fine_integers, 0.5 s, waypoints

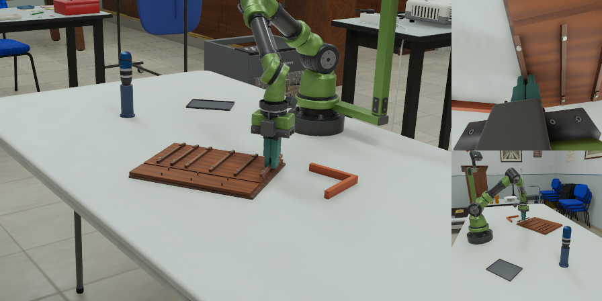R 362 233 36, 0 0 -100, 53 -85 -1, 6. Camera 1341 1396 598, -55 -76 -33, -81 58 2
36179,23293,3649,-30150,-8663,37,564

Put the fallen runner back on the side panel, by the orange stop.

36195,23290,3291,-30146,-8665,37,7
